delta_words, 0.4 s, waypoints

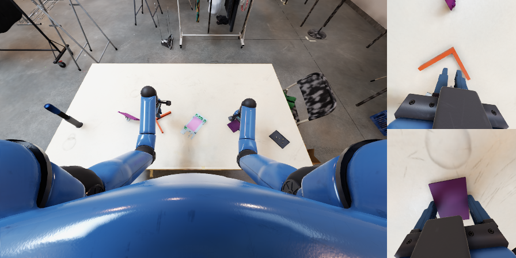R 309 807 444, 0 100 0, 53 0 -85, 75. L -233 735 480, -1 100 7, 16 -7 99, 20. Base. Head 0 63. Camera 822, 0 89 45, 100 0 0

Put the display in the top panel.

R left 4 up 16 ccw 1 close 10 L right 0 B500500500 E501500
